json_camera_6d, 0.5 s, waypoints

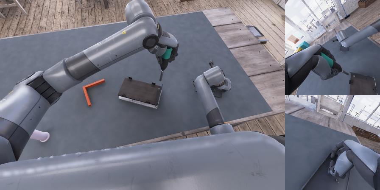R 445 -52 797, 3 22 97, 99 10 -5, 3, tips 17 32 108, 25 60 109, 6 44 75, -13 41 67. L 94 -148 554, 0 47 89, -92 34 -18, 25, tips 17 -26 123, 25 -68 125, 6 -68 124, -14 -61 121. Base. Camera 690, 0 -46 -89
{"right": {"position": [0.445, -0.052, 0.797], "rotation": [0.106, -0.970, 0.219, 0.994, 0.097, -0.051], "gripper": 0.003, "thumb": [0.017, 0.032, 0.108], "index": [0.025, 0.060, 0.109], "middle": [0.006, 0.044, 0.075], "ring": [-0.013, 0.041, 0.067]}, "left": {"position": [0.094, -0.148, 0.554], "rotation": [0.381, 0.819, -0.430, -0.925, 0.337, -0.178], "gripper": 0.025, "thumb": [0.017, -0.026, 0.123], "index": [0.025, -0.068, 0.125], "middle": [0.006, -0.068, 0.124], "ring": [-0.014, -0.061, 0.121]}, "base": [0.000, 0.000, 0.000]}

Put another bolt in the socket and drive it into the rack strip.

{"right": {"position": [0.444, -0.051, 0.800], "rotation": [0.106, -0.970, 0.219, 0.994, 0.097, -0.051], "gripper": 0.003, "thumb": [0.017, 0.032, 0.108], "index": [0.025, 0.060, 0.109], "middle": [0.006, 0.044, 0.075], "ring": [-0.013, 0.041, 0.067]}, "left": {"position": [0.094, -0.149, 0.552], "rotation": [0.382, 0.819, -0.429, -0.924, 0.338, -0.177], "gripper": 0.010, "thumb": [0.023, -0.066, 0.106], "index": [0.023, -0.044, 0.116], "middle": [0.006, -0.054, 0.118], "ring": [-0.014, -0.061, 0.121]}, "base": [0.000, 0.000, 0.000]}
